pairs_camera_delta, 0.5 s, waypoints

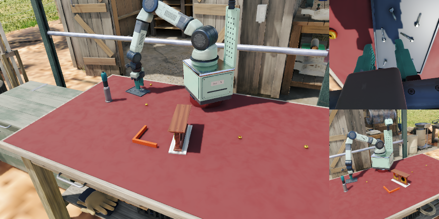R -169 -163 1755, 11 77 64, -47 60 -65, 35. Camera 760, -7 -86 -50

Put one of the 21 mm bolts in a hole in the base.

position x=-1 y=+3 z=+4 rotation rx=-0.1 ry=+0.2 rz=+0.1 grip=-21
